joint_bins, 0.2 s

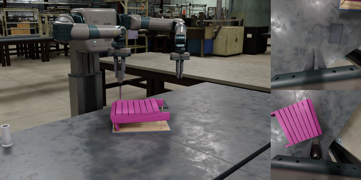R joints 85 36 -92 127 84 -88 -21, 466 -126 249, 0 0 -100, -92 -38 0, 30. L joints 83 66 -100 116 80 -77 23, 506 379 180, 0 0 -100, -48 -88 0, 12. Torso joints 800. Base. Camera 1766 -1172 582, -72 65 -24, 67 74 -1

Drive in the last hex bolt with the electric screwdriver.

129 131 129 131 129 127 128 1 128 128 128 128 128 128 128 24 128 128 128 128
